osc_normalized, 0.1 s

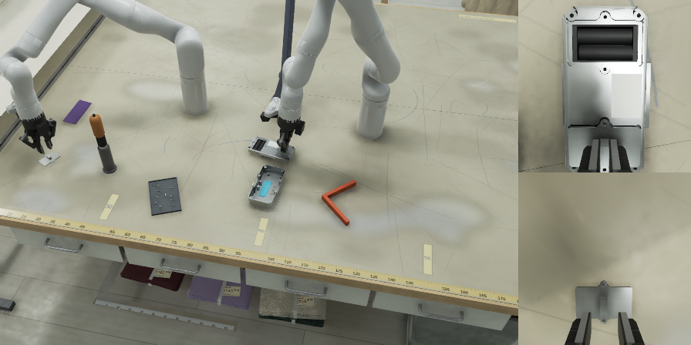R 429 -756 65, 0 0 -100, -89 46 0, 24. L 250 49 50, -1 -8 -100, -98 19 -1, 7. Camera 1592 259 1328, -68 -15 -72, -21 98 -1

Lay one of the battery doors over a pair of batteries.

[0.000, 0.000, 0.000, 0.000, 0.000, 0.000, 0.44, 0.000, -0.004, -0.004, 0.033, -0.004, 0.000, 1.00]
